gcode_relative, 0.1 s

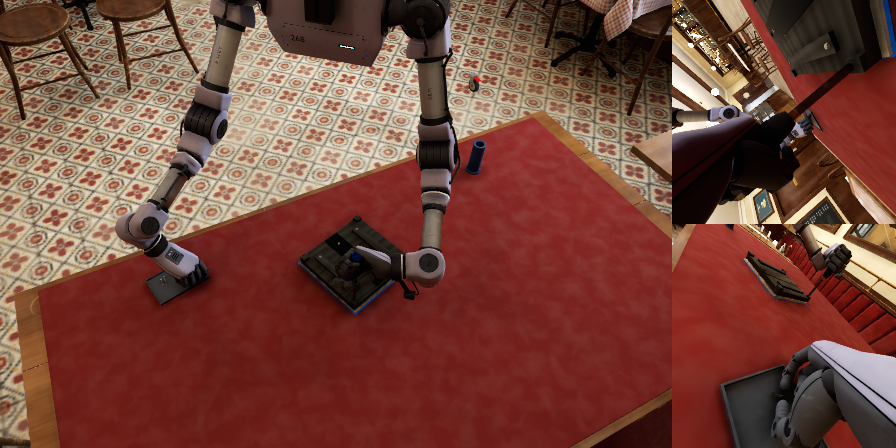R 496 -257 3, 1 0 -100, 0 100 0, 5, tips 16 32 108, 22 61 109, 5 44 74, -11 40 66, -27 38 59. L 508 156 177, 77 -64 -6, 64 76 12, 0, tips 35 -64 103, 21 -39 66, 5 -38 67, -11 -33 62, -26 -31 59. Base. Camera 1147 357 1205, -61 -19 -77, -29 96 0

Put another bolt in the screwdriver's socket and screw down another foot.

T1 G91 G1 X-0.2 Y0.5 Z-1.8 A0.0 B0.0 C0.0 S3.4
T1 M100 (thumb) -0.4 1.8 -0.3
